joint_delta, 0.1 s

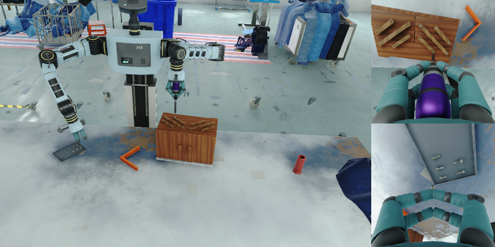R joints 82 55 -114 91 -81 47 4, 485 -238 815, 7 29 -95, -89 -42 -19, 0, tips 19 -5 108, 19 5 108, -19 6 108, -19 -6 108. L joints 107 63 -88 112 -77 103 -40, 425 259 1108, -1 0 -100, 0 -100 0, 9, tips 18 13 130, 19 -13 130, -19 -6 129, -19 6 130. Torso joints 727. Base. Camera 1777 289 1832, -83 2 -56, -1 100 5

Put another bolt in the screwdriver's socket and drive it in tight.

R487510514519504481388501t500503498i500496497m500495497r500505497 L501500501500501501501491t498474484i506541465m508523485r508473481 B500500500
